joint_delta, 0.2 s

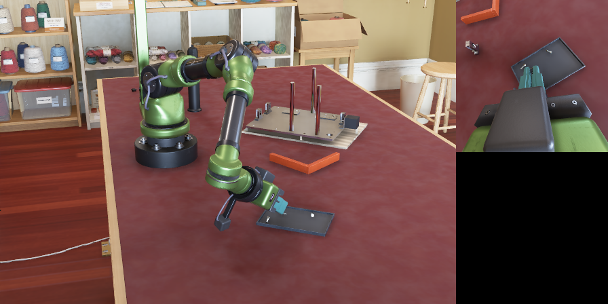R joints 59 68 -47 73 -54 -134 80, 186 -425 38, 63 46 -62, 56 -83 -4, 6. Camera -162 -1522 617, 20 91 -37, 98 -22 -1

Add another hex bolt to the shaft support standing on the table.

R483463518496455464572498
